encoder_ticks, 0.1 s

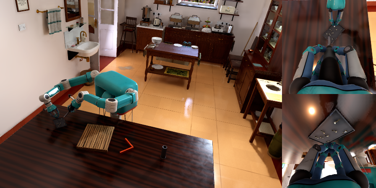R joints 66 44 -54 61 103 -91 -137, 539 -223 829, -24 44 -86, -91 19 36, 0, tips 0 -6 124, 6 0 124, 0 5 124, -5 0 124. L joints 98 38 -77 101 -96 53 -18, 480 -51 977, 29 -51 -81, -36 -84 41, 22, tips 0 19 122, 18 0 123, 0 -17 122, -18 0 122. Torso joints 370. Base. Camera 1261 1415 2069, -66 -57 -49, -69 72 8
2804,2548,1438,2747,3224,1009,490,0,0,-6,124,6,0,124,0,5,124,-5,0,124,3169,2479,1167,3200,950,2655,1847,22,0,19,122,18,0,123,0,-17,122,-18,0,122,370,0,0,2048

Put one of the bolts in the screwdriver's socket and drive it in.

2802,2545,1435,2745,3220,1011,489,0,0,8,116,-13,0,112,0,-13,112,14,0,112,3169,2438,1141,3216,853,2598,1743,7,-2,-4,108,-5,8,109,-10,4,110,15,7,97,373,0,0,2048
